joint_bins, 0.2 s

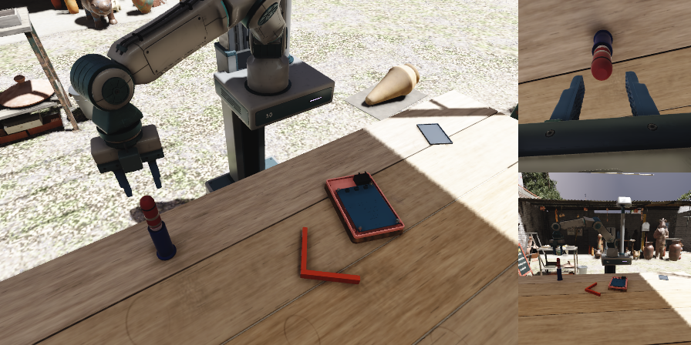R joints 32 53 -46 62 36 79 115, 441 -519 237, -1 0 -100, 13 99 -1, 46. Torso joints 505. Base. Camera 940 -530 688, -63 35 -69, 50 87 -2

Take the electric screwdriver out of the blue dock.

131 130 129 124 130 129 129 107 128 128 128 128
